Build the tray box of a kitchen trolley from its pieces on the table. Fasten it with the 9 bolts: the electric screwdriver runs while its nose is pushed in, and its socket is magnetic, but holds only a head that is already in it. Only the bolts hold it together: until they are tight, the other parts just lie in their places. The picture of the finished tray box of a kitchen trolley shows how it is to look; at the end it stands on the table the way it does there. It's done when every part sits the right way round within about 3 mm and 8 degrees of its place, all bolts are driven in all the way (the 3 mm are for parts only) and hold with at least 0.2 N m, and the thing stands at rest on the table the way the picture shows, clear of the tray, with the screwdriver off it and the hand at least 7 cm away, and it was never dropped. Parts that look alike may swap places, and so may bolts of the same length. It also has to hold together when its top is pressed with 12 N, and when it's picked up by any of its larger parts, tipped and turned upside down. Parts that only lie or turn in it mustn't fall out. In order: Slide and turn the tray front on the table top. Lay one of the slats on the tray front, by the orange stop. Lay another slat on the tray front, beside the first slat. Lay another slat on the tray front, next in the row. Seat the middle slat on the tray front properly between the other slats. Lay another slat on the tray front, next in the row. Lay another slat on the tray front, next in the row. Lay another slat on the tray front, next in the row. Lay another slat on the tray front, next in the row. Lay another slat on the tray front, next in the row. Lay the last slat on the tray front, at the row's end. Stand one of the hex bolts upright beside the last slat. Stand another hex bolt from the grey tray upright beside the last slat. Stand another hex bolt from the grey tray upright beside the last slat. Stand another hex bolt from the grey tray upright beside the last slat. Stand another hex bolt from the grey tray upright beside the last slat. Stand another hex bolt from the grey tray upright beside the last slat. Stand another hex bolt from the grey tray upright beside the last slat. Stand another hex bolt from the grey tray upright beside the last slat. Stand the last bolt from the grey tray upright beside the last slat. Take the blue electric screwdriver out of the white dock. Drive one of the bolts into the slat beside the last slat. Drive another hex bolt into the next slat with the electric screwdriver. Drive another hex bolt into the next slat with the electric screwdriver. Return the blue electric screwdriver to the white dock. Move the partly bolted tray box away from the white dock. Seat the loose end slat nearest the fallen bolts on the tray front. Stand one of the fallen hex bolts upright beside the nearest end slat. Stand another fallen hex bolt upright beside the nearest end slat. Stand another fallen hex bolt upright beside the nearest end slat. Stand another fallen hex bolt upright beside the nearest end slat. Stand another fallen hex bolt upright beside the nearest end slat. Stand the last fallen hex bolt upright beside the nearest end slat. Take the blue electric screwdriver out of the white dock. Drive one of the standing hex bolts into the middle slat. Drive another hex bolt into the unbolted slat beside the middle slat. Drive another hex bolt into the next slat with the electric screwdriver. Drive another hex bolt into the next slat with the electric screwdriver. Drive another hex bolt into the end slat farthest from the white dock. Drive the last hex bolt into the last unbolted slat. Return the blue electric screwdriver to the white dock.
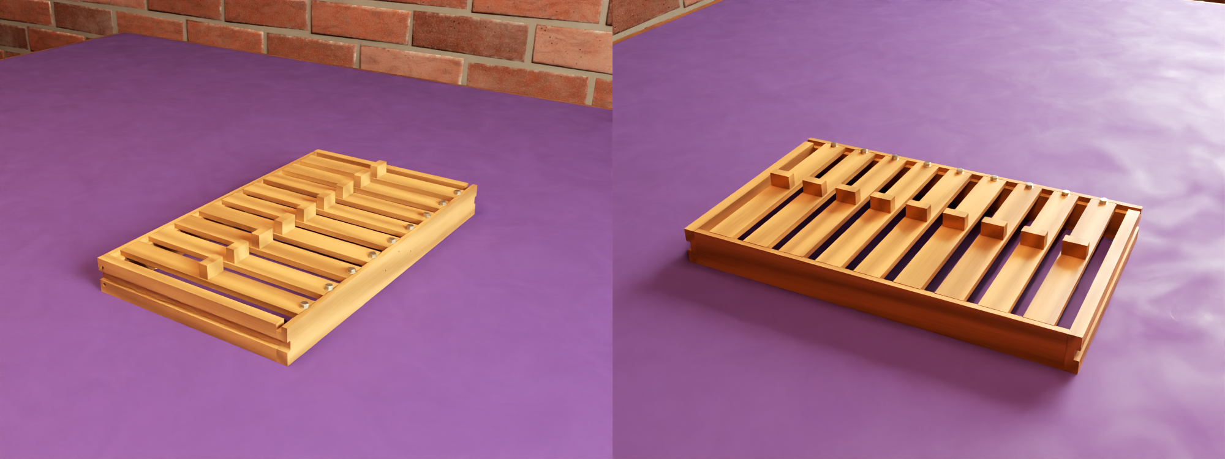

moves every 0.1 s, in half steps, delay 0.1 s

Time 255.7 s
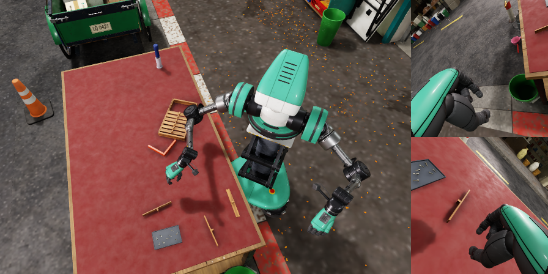C555 R453867426494600497412493453014t515526624i515567625m507543574r490540566l479539559e479840523 L617830351499600500566500575014t515474624i515433626m506457575r490460566l479461559e685827418

hold
hold
hold
hold
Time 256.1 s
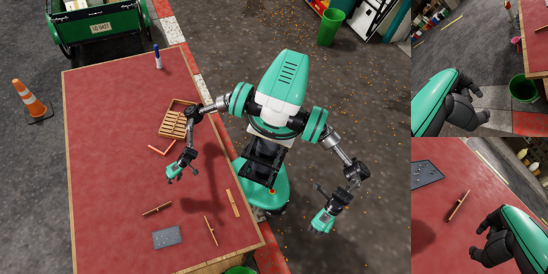C555 R453867426494600497412493453014t515526624i515567625m507543574r490540566l479539559e479840523 L617830351499600500566500575014t515474624i515433626m506457575r490460566l479461559e685827418

hold
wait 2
R497500495
R488502486
R476506470
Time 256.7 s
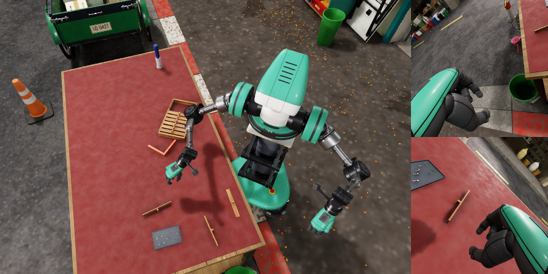C555 R452867425494600497412493453014t515526624i515567625m507543574r490540566l479539559e479841522 L617830351499600500566500575014t515474624i515433626m506457575r490460566l479461559e685827418

R458508448
R445510433
R438512425
R437512423
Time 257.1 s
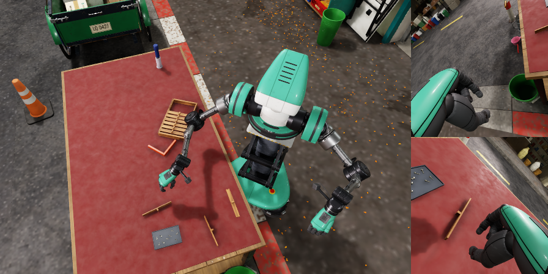C555 R443869414495600497412494453014t515526624i515567625m507543574r490540566l479539559e480842512 L617830351499600500566500575014t515474624i515433626m506457575r490460566l479461559e685827418

R440510424
R446508434
R460506451
R477504472
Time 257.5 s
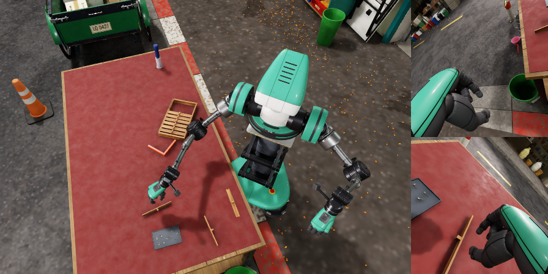C555 R430871399495600497412495453014t515526624i515567625m507543574r490540566l479539559e484838493 L617830351499600500566500575014t515474624i515433626m506457575r490460566l479461559e685827418

R490500487
R496500498
R500498500500500500500
hold
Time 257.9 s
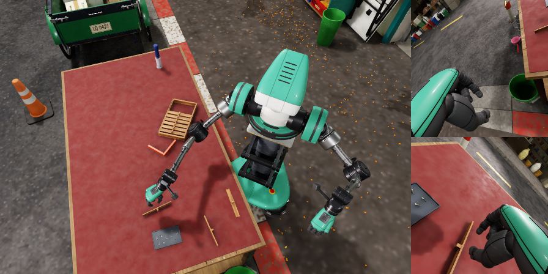C555 R428872396495600497412494453014t515526624i515567625m507543574r490540566l479539559e486835488 L617830351499600500566500575014t515474624i515433626m506457575r490460566l479461559e685827418

hold
hold
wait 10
R500502500t500496500i500504500
R501510497t500493500i500507500
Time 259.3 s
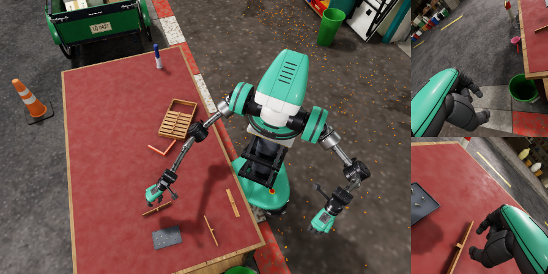C555 R428872396495600497412494453014t515526624i515567625m507543574r490540566l479539559e486835487 L617830351499600500566500575014t515474624i515433626m506457575r490460566l479461559e685827418

R503520494
R506534487500502500500
R507546484
R506550487
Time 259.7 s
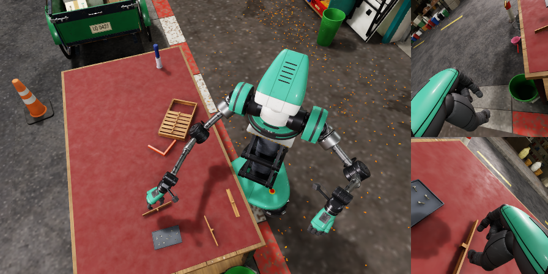C555 R429877394495600497411494454024t515520624i515574625m507543574r490540566l479539559e487836486 L617830351499600500566500575014t515474624i515433626m506457575r490460566l479461559e685827418

R506548490
R504538495498500501500
R502528499
R498520504
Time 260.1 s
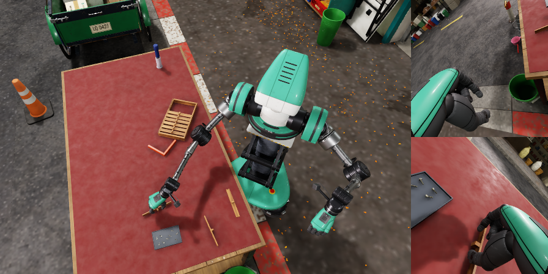C555 R430887392495600497411494454024t515519624i515574625m507543574r490540566l479539559e490838483 L617830351499600500566500575014t515474624i515433626m506457575r490460566l479461559e685827418

R499514505
R496506509
R494502510
R494498510
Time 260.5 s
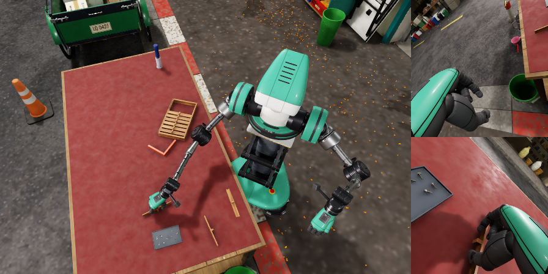C555 R430889394495600497411494454024t515519624i515574625m507543574r490540566l479539559e490839484 L617830351499600500566500575014t515474624i515433626m506457575r490460566l479461559e685827418

R495498512
R494500513
R495498512
R494492510
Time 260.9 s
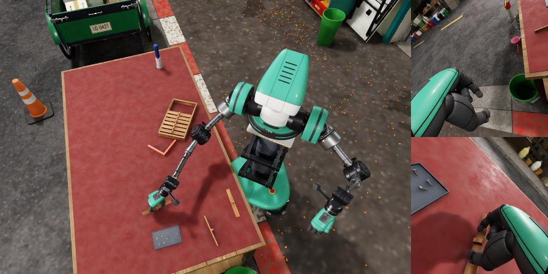C555 R428890396495600497411494454024t515519624i515574625m507543574r490540566l479539559e489840486 L617830351499600500566500575014t515474624i515433626m506457575r490460566l479461559e685827418

R496484509
R498472508e486490512
R498462508t500504500i499497500
R494454510t500505500i499495500
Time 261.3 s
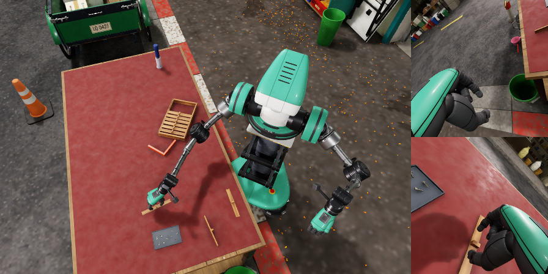C555 R428885398494600497411493454024t515520624i515574625m507543574r490540566l479539559e487840489 L617830351499600500566500575014t515474624i515433626m506457575r490460566l479461559e685827418

R494454510t500505500i500495500
R496462509t500504500i500496500
R499476505i501496499
R498488504t500508498i501491498m500500498r500500498l500501498
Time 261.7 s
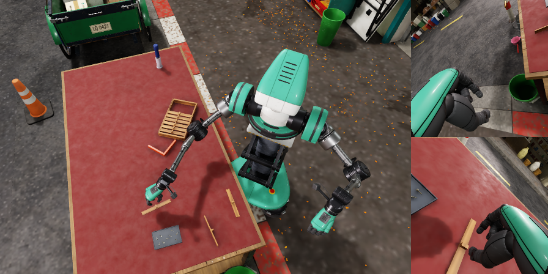C555 R427877400495600496411494454016t515525624i515569625m507543574r490540566l479539559e485838491 L617830351499600500566500575014t515474624i515433626m506457575r490460566l479461559e685827418

Rt501513497i502486497m500500497r500500497l501500497
Rt501512497i501489497m500500497l501500497
Rt500494502i499507502m499500502r500500502l500500502
Rm499500502r500500502l500500502
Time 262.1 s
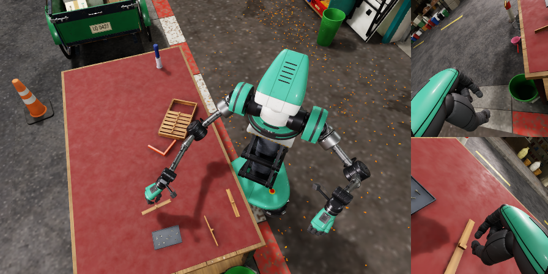C555 R426876400495600497411494454000t516537621i517556622m507543571r490540563l479539556e485837491 L617830351499600500566500575014t515474624i515433626m506457575r490460566l479461559e685827418

Rm500500502r500500502
Rm500500501l500500501
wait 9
R500500500t500502500i500498500
R500512500
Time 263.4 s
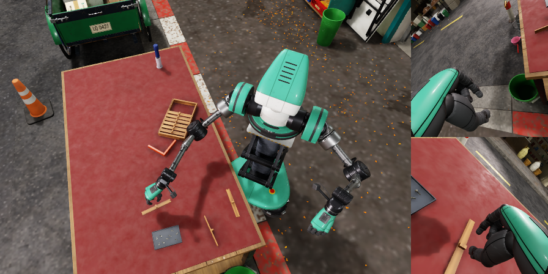C555 R426876400495600497411494454014t515526625i515567626m506543574r490540566l479539559e485837491 L617830351499600500566500575014t515474624i515433626m506457575r490460566l479461559e685827418

R501528497500502500500
R501542497500504500500
R501548497501504502500
R500542500
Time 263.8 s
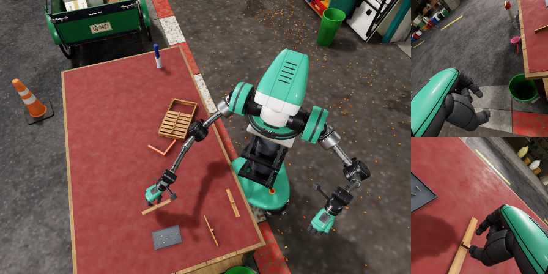C555 R426881400495600497411494455011t515528625i516565626m506543574r490540566l479539559e486838490 L617830351499600500566500575014t515474624i515433626m506457575r490460566l479461559e685827418

R500530500500502500500
R500520500
R500516500
R500512500
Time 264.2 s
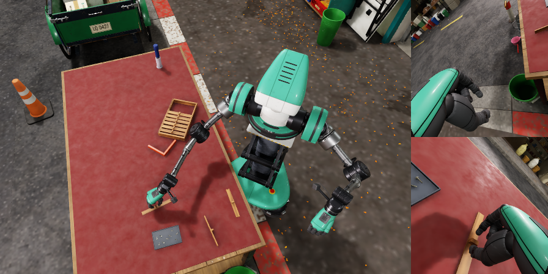C555 R426889399494600497410494457011t515528625i516565626m506543574r490540566l479539559e488840489 L617830351499600500566500575014t515474624i515433626m506457575r490460566l479461559e685827418

R500508500
hold
hold
hold
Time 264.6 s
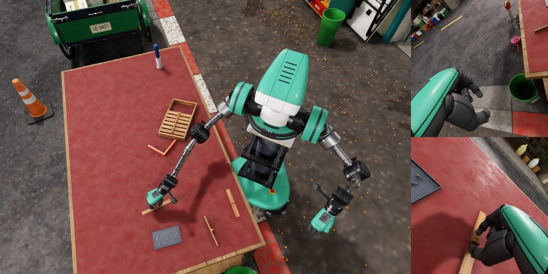C555 R426890399494600497410494457011t515529624i516565626m506543574r490540566l479539559e488840489 L617830351499600500566500575014t515474624i515433626m506457575r490460566l479461559e685827418

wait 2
Rt500505500i500495500
hold
Rt500505500i500494500
Rt500505500i501494500
Rt500505500i501494500
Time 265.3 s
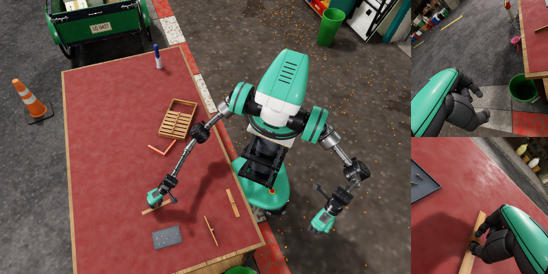C555 R426890399494600497410494457004t515533625i516559626m506543574r490540566l479539559e488840489 L617830351499600500566500575014t515474624i515433626m506457575r490460566l479461559e685827418

Rt500506500i501494500
Rt500506500i500497500
Rt500503499i500496499
Rt500507497i501491497m500500499r500500499l500500499
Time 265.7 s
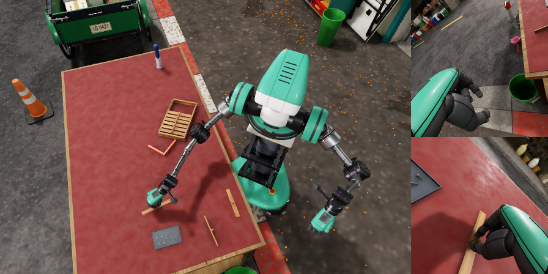C555 R426890399494600497410494457000t515536626i516556627m506543574r490540566l479539559e488840489 L618830351499600500566500575014t515474624i515433626m506457575r490460566l479461559e685827418

Rt500508496i501490496m500500497r500500497l500500497
Rt501510497i502490497
R501502502t500509498m500500497r500500497l501500497
Rm500500497r500500497
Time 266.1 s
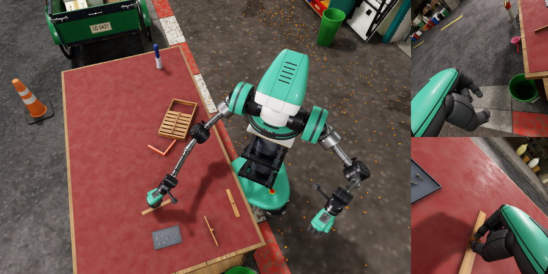C555 R426890399494600497410494457000t515537624i516555626m506543571r490540563l479539557e488840489 L617830351499600500566500575014t515474624i515433626m506457575r490460566l479461559e685827418

Rm500500497l500500498
Rm500500497r500500497l500500498
R500502500m500500497l500501498
R500498500r499501498
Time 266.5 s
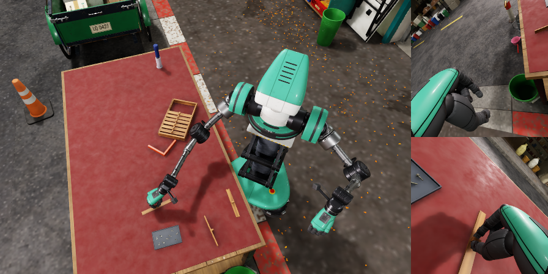C555 R426890399494600497410494457000t515537625i517555626m506543567r491540559l479539554e488841489 L617830351499600500566500575014t515474624i515433626m506457575r490460566l479461559e685827418

R500494500m500501498l500501499
R500478500
R500456500t501509497r500501499l500501499
R500434500
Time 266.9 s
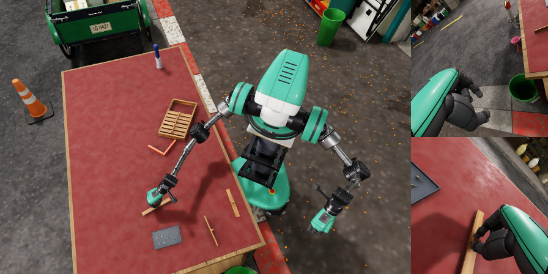C555 R426887399494600497410494457000t515537625i517555626m506544565r490541558l479541553e488840489 L617830351499600500566500575014t515474624i515433626m506457575r490460566l479461559e685827418

R500418500r500501499
R500422500
R500444500
R500470500
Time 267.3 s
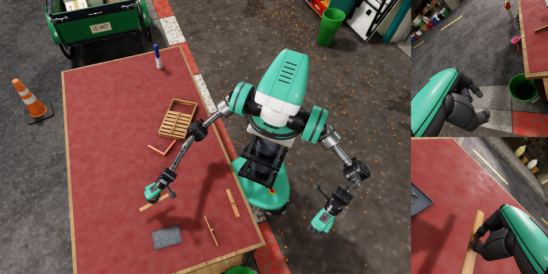C555 R426872399494600497410493457000t515537625i517555626m506544565r490542557l479541552e485837490 L617830351499600500566500575014t515474624i515433626m506457575r490460566l479461559e685827418

R500488500
hold
R500498500500498500500
Rt502509497
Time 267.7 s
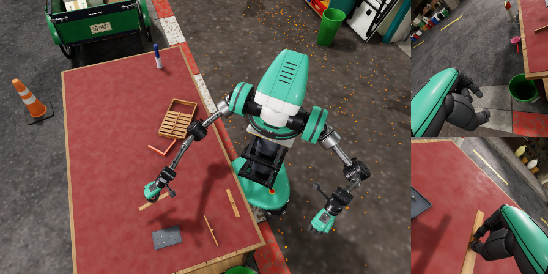C555 R426869399494600497410494457000t515537625i517555626m506544565r490542557l479541552e485835489 L617830351499600500566500575014t515474624i515433626m506457575r490460566l479461559e685827418

hold
hold
hold
hold
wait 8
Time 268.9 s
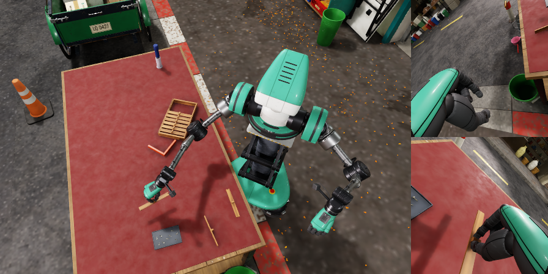C555 R426869399494600497410494456000t516537625i517555626m506544565r490542557l479541552e485835490 L617830351499600500566500575014t515474624i515433626m506457575r490460566l479461559e685827418

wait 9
B497498501
B493494502
B488491503
B484488505
R500498504 B480485506
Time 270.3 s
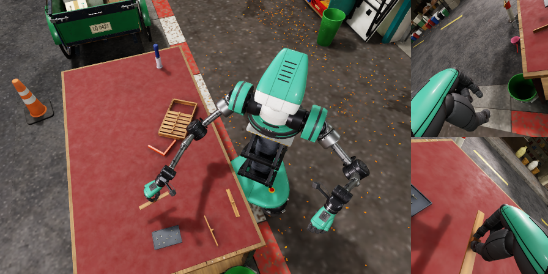C555 R426869402494600497411494455000t516537625i517555626m506544565r490542557l479541552e484835492 L618830354499600501566500575014t515474624i515433626m506457575r490460566l479461559e685827422

Rt502509498 B476481507
B472478508
B468475509
B464473510
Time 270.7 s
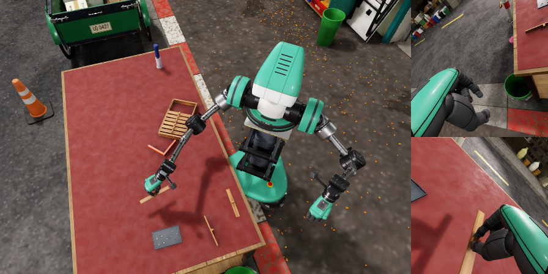C555 R426869411494600497412494454000t516536625i517555626m506544565r490542557l479541552e482835503 L618830367499600500564500577014t515474624i515433626m506457575r490460566l479461559e684827436

B461470511
B459468512
B456466513
B454464513
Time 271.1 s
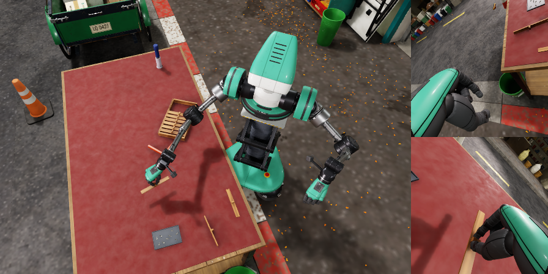C555 R425869426494600497413494451000t516536625i517555626m506544565r490542557l479541552e478835519 L619830388499600500562500579014t515474624i515433626m506457575r490460566l479461559e682827459

B452463514
B451462514
B450461514
B449460515
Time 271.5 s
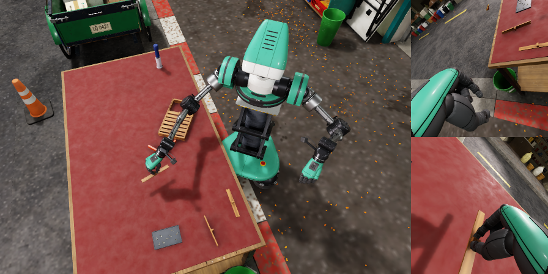C555 R423869444495600497415494447000t516536625i517555626m506544565r490542557l479541552e472835540 L618830415499600500558500581014t515474624i515433626m506457575r490460566l479461559e679827488

R500500500 B449460515
B449460515
B450461514
B451462514
